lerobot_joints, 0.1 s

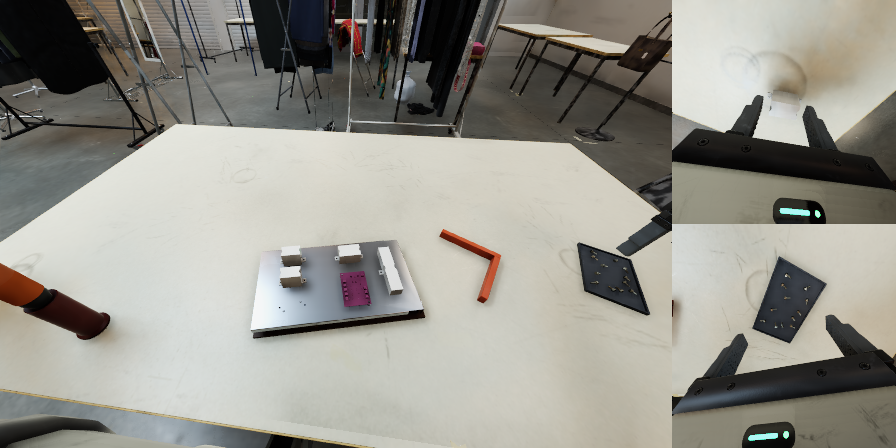R joints 112 71 -121 68 -80 84 -19, 441 -549 107, 0 0 -100, 23 -97 0, 110. L joints 85 85 -103 35 -75 79 57, 259 750 41, -1 1 -100, -95 -30 0, 56. Torso joints 316. Base. Head 6 46. Camera 120 9 430, 69 8 -72, 11 -99 0
{"right_j1.pos": 112.5, "right_j2.pos": 71.3, "right_j3.pos": -121.0, "right_j4.pos": 67.5, "right_j5.pos": -79.6, "right_j6.pos": 84.0, "right_j7.pos": -19.2, "right_grip.pos": 100, "left_j1.pos": 84.6, "left_j2.pos": 84.9, "left_j3.pos": -103.5, "left_j4.pos": 35.5, "left_j5.pos": -75.0, "left_j6.pos": 78.6, "left_j7.pos": 57.0, "left_grip.pos": 51, "t1.pos": 316.3, "forward.pos": 0.0, "left.pos": 0.0, "turn_left.pos": 0.0, "pan.pos": 6.4, "tilt.pos": 46.1}

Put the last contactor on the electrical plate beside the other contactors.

{"right_j1.pos": 112.5, "right_j2.pos": 71.3, "right_j3.pos": -121.1, "right_j4.pos": 67.5, "right_j5.pos": -79.6, "right_j6.pos": 83.9, "right_j7.pos": -19.2, "right_grip.pos": 100, "left_j1.pos": 82.0, "left_j2.pos": 84.2, "left_j3.pos": -104.2, "left_j4.pos": 34.6, "left_j5.pos": -72.2, "left_j6.pos": 76.7, "left_j7.pos": 56.4, "left_grip.pos": 51, "t1.pos": 316.4, "forward.pos": 0.0, "left.pos": 0.0, "turn_left.pos": 0.0, "pan.pos": 6.3, "tilt.pos": 46.1}
